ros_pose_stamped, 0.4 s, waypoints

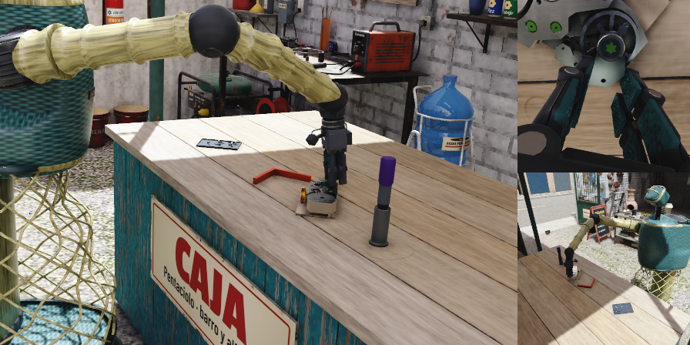R 902 -35 62, 13 4 -99, -18 98 1, 31. Base. Camera 675 -1881 643, 0 95 -30, 100 1 6
pose: {position: {x: 0.9023, y: -0.0349, z: 0.0623}, orientation: {x: -0.089, y: 0.994, z: 0.013, w: 0.068}}
gripper: {position: 0.0309}
base: {forward: 0.0000, left: 0.0000, turn_left: 0.000}

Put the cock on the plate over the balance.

pose: {position: {x: 0.9023, y: -0.0374, z: 0.0600}, orientation: {x: -0.084, y: 0.994, z: 0.013, w: 0.063}}
gripper: {position: 0.0181}
